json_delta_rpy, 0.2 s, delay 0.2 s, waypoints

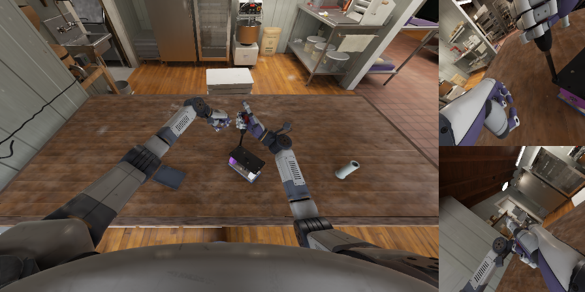R 577 -53 294, -10 98 17, 98 7 17, 0, tips 67 94 80, 22 39 73, 5 32 59, -11 30 56, -28 38 68. L 686 -20 132, 0 -15 -99, -51 85 -13, 2, tips 18 -34 106, 18 -60 108, 7 -43 74, -10 -41 66, -21 -39 59. Base. Head 0 52. Camera 125 0 698, 61 0 -79, 0 -100 0

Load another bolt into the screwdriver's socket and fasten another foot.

{"right": {"position": {"x": -2.3, "y": 2.3, "z": -0.3}, "rotation": {"roll": -0.3, "pitch": 0.5, "yaw": -0.4}, "thumb": {"thumb_x": -3.7, "thumb_y": 1.9, "thumb_z": 0.0}, "index": {"index_x": -0.4, "index_y": 0.6, "index_z": -2.1}, "middle": {"middle_x": 0.1, "middle_y": 2.0, "middle_z": -1.3}, "ring": {"ring_x": -0.3, "ring_y": 1.4, "ring_z": -2.1}, "little": {"little_x": -0.5, "little_y": 0.4, "little_z": -1.8}}, "left": {"position": {"x": -0.1, "y": 0.1, "z": -0.1}, "rotation": {"roll": -0.2, "pitch": 0.0, "yaw": 0.3}, "grip": 0.03, "thumb": {"thumb_x": 0.0, "thumb_y": 0.2, "thumb_z": 0.1}, "index": {"index_x": -0.1, "index_y": 0.0, "index_z": 0.0}, "middle": {"middle_x": 0.0, "middle_y": -0.2, "middle_z": -0.2}, "ring": {"ring_x": 0.0, "ring_y": 0.0, "ring_z": 0.1}, "little": {"little_x": 0.0, "little_y": 0.0, "little_z": 0.2}}, "base": {"forward": 0.0, "left": -0.3, "turn_left": 0.0}, "head": {"pan": -0.1, "tilt": -0.1}}
